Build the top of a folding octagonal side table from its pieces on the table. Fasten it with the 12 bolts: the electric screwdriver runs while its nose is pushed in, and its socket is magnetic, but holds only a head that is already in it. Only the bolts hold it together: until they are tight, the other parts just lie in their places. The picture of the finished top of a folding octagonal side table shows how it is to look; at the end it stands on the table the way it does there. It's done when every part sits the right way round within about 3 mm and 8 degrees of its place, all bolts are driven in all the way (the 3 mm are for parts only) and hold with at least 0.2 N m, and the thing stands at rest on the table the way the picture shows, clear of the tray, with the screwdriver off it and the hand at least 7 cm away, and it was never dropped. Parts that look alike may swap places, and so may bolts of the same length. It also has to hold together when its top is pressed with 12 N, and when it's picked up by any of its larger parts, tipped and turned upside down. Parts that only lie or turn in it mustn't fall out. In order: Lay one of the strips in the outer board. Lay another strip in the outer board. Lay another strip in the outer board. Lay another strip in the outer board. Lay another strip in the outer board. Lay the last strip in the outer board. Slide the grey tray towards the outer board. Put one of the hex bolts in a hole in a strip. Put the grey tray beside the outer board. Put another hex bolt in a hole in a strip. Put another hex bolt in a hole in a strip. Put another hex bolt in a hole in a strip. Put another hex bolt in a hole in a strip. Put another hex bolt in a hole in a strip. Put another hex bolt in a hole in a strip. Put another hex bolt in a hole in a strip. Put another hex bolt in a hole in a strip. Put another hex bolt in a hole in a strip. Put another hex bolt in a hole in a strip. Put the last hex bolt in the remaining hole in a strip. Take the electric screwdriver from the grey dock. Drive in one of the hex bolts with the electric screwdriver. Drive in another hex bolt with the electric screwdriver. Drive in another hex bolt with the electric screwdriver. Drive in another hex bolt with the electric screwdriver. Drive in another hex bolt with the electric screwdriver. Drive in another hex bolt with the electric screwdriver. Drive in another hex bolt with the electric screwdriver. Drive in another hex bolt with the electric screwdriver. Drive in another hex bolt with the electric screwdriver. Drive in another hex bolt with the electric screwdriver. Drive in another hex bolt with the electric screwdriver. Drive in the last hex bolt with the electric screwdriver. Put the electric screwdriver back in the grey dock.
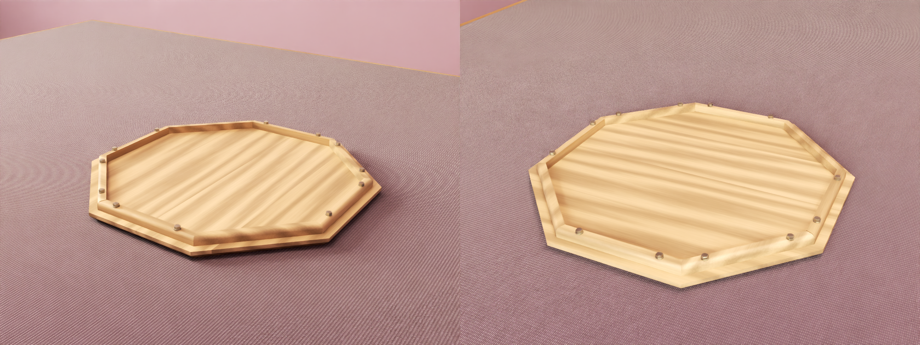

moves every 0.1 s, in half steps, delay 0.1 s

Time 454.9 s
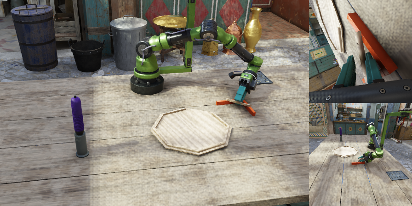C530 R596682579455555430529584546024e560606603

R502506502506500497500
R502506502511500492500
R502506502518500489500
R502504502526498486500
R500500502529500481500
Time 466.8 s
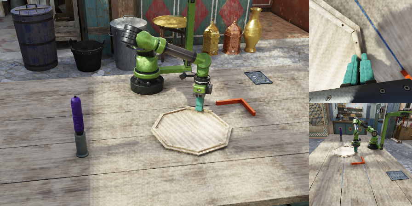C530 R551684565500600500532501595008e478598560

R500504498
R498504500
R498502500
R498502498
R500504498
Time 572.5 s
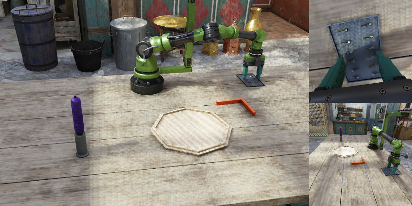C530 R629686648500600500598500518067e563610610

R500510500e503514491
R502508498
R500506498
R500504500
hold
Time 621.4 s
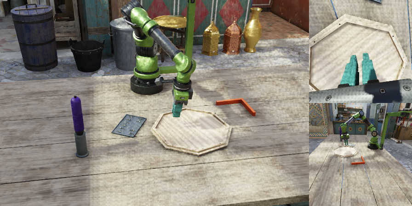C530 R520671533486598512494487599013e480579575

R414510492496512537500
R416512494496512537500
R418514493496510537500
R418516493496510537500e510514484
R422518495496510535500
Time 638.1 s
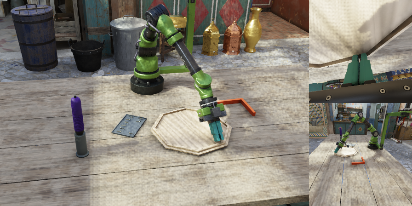C530 R563683506527580447592495538006e503582571

hold
R500502498
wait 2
R500502500
R500502502
R500504502
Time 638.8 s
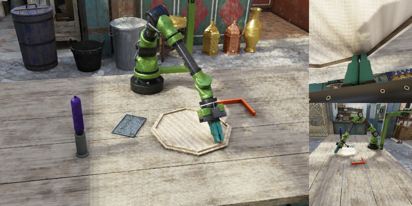C530 R563683506527580447592494538006e503583571

R500504500
R500504500
hold
hold
hold
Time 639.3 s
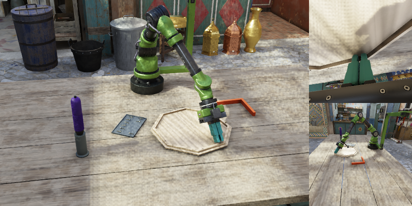C530 R563684506527580447592495538006e504583571

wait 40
R500500500500500500514
R500500500500500500505
hold
hold
hold
hold
hold
R500492500
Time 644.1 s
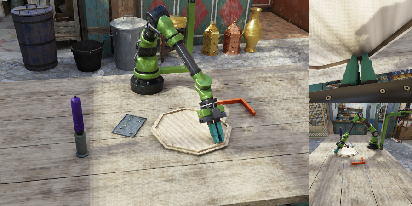C530 R563684506527580447592495538011e504583571

R498484500
R490472504501498504500
R481464509505496507500
R468466517510494513500
R453474524515490518505
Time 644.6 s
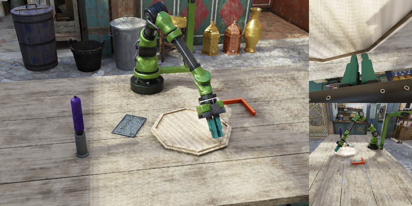C530 R561678507525582448592496539011e501579574

R438480531518486521500
R429484534520482525500
R425488535523482527500
R425490535525482526497e455496508
R425492535525482526500
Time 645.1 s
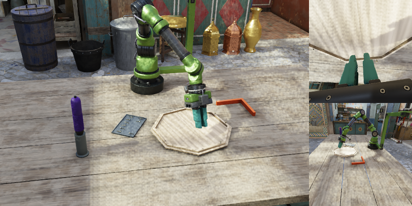C530 R544673515513593466586506551016e488576577

R423494535523482527500
R425496535523482527500
R424496533523484527500
R424498533523484527500
R427502534523482529500
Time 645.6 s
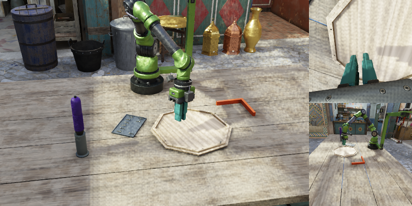C530 R524671525495599488574512566013e481574581

R427504534523482529500e496500501
R427504536523484527500
R425506537523484527500
R427506534523482527500
R427508534523482527500
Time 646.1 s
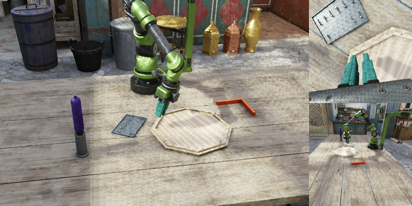C530 R504671535471596506559513580013e480573582

R427512534523484527500
R429514534523484527500
R428514532523482527500e499512484
R434516529522484525500
R440518528520486523500
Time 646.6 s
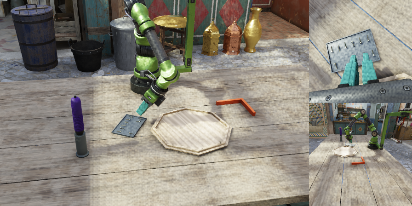C530 R484674544447583518542507591013e481574580

R453518524515488518500
R466520518510492513500
R481522509505496507500
R492520503503498504500
R498518500
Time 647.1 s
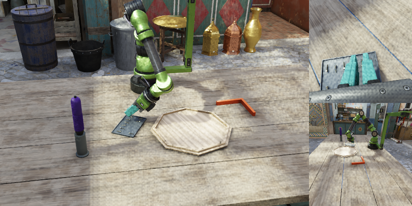C530 R473680549434571523533500594013e482578575

R500512500
R500506500
hold
R500502500
hold
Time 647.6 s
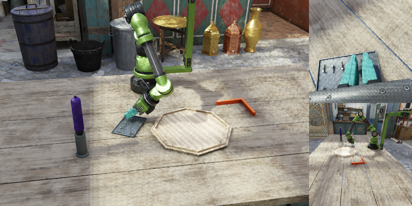C530 R472682549433571523532500595013e482580574

hold
hold
hold
hold
hold
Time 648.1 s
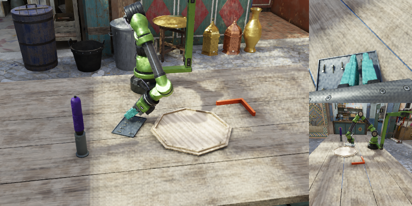C530 R472683549433571523532500595013e482580573

hold
hold
hold
hold
hold
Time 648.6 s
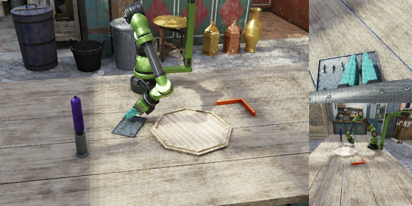C530 R472683549433571523533500595013e482580573

hold
hold
hold
hold
hold
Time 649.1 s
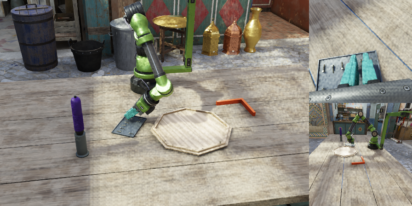C530 R472683549433571523533500595013e482580573

hold
hold
hold
hold
hold
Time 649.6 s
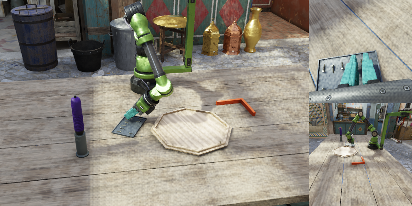C530 R472683549433571523532500595013e482580573

hold
hold
hold
hold
hold
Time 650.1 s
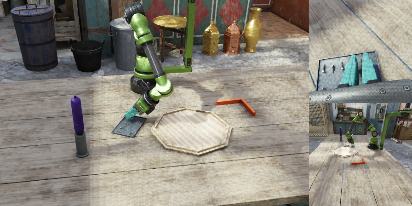C530 R472683549433571523533500595013e482580573

hold
hold
hold
hold
hold
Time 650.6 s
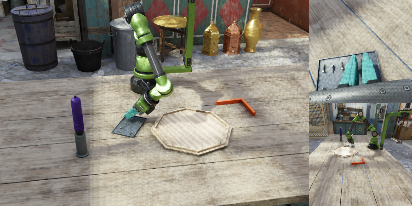C530 R472683549433571523532500595013e482580573

hold
hold
hold
hold
hold
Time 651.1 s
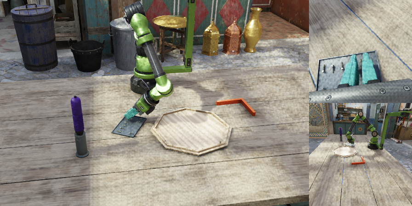C530 R472683549433571523532500595013e482580573

hold
hold
hold
hold
hold
